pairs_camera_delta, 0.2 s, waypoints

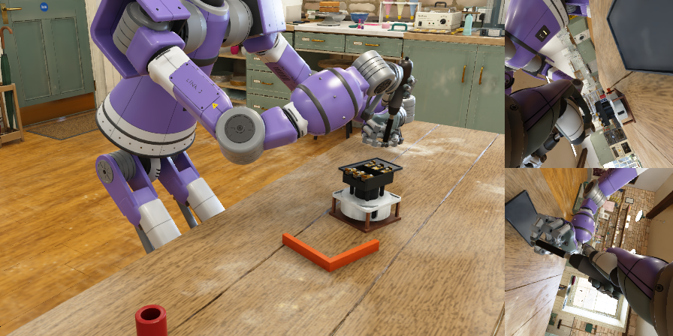R 383 -166 1170, 89 28 36, -22 -44 87, 0, tips 64 96 79, 21 34 79, 5 30 66, -11 29 67. L 322 -55 1222, 8 51 -86, 99 2 11, 0, tips 18 -41 105, 19 -54 107, 7 -45 63, -10 -43 56. Base. Camera 1254, 0 -93 -36

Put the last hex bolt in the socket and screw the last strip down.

R: position x=+0 y=-1 z=+0 rotation rx=-0.1 ry=-0.1 rz=+0.2 thumb thumb_x=+0 thumb_y=-1 thumb_z=+1 index index_x=+0 index_y=+0 index_z=-2 middle middle_x=+0 middle_y=+2 middle_z=-2 ring ring_x=+0 ring_y=+2 ring_z=-5 | L: position x=-1 y=+0 z=-1 rotation rx=+2.3 ry=+2.0 rz=+1.0 thumb thumb_x=+3 thumb_y=-17 thumb_z=-11 index index_x=+4 index_y=+16 index_z=-13 ring ring_x=+0 ring_y=+0 ring_z=+0
